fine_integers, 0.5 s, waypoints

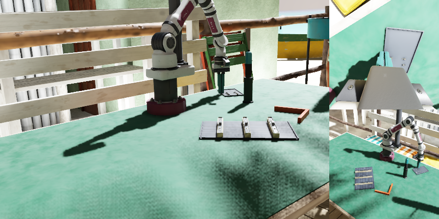R -44 378 16, 0 0 -100, 51 86 0, 3. Camera 1165 -850 396, -78 56 -26, 60 80 -5
-4390,37755,1596,8300,30277,48,272

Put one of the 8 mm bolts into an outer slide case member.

-4510,37959,1596,9513,29910,4,0
